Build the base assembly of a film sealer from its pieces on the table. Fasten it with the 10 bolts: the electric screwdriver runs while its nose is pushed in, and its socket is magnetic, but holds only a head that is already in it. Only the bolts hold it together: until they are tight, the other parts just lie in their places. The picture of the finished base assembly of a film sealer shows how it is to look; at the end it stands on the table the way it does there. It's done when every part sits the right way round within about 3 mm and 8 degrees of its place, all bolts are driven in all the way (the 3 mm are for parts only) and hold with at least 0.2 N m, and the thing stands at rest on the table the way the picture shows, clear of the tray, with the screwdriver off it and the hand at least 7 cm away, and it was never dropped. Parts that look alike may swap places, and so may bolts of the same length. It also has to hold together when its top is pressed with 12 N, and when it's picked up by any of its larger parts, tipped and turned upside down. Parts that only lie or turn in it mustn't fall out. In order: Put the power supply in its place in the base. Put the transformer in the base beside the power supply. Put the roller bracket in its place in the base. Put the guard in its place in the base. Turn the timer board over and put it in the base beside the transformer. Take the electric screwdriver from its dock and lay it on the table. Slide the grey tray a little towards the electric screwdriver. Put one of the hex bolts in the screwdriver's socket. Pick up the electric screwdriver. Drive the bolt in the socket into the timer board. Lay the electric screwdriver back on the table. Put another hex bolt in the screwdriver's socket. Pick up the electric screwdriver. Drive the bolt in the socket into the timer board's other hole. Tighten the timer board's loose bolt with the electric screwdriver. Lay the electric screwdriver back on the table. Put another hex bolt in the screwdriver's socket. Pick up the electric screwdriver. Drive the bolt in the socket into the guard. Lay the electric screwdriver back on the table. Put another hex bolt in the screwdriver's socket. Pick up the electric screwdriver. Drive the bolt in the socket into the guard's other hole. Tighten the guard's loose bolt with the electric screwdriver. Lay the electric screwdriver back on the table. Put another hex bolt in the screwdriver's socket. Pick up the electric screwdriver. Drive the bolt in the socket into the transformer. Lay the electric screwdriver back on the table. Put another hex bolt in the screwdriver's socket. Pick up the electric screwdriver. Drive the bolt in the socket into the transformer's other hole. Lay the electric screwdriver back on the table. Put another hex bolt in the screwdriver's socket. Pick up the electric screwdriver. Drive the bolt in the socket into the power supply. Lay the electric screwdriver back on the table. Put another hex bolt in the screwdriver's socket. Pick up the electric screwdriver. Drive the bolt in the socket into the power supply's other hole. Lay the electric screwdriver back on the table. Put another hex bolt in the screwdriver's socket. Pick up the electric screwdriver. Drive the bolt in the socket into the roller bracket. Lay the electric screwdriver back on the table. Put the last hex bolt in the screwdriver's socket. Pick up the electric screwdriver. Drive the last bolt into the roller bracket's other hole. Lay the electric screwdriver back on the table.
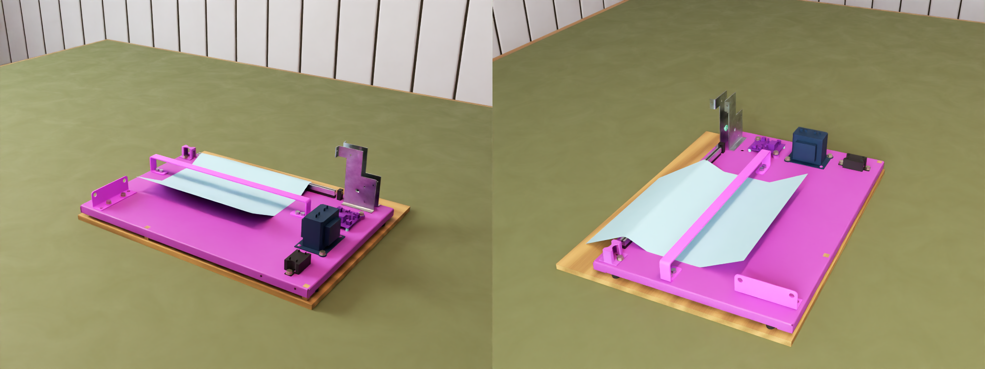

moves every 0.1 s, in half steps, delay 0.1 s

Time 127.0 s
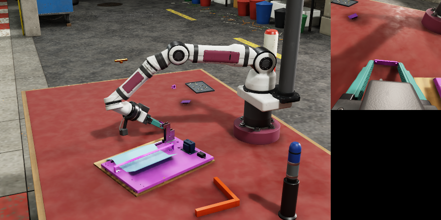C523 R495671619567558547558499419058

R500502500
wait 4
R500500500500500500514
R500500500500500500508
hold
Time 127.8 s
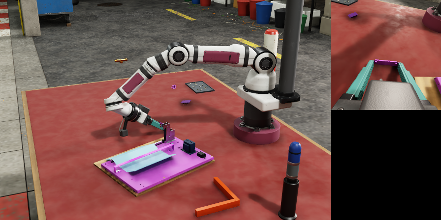C523 R495671619566558547558499419058

hold
hold
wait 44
R500498500
R500494500
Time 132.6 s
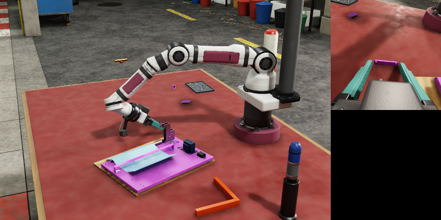C523 R495671619566558547558499419066

R500488500
R500482500498498500500
R500480500494494501500
R500478500488488500500
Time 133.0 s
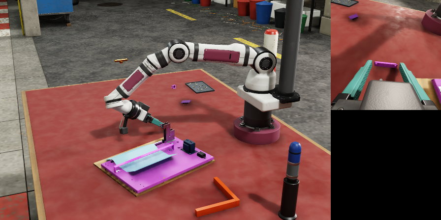C523 R495668619565560547560497420066

R498480500482480498500
R498484500476472499500
R500490500470466498500
R502494502464460499500
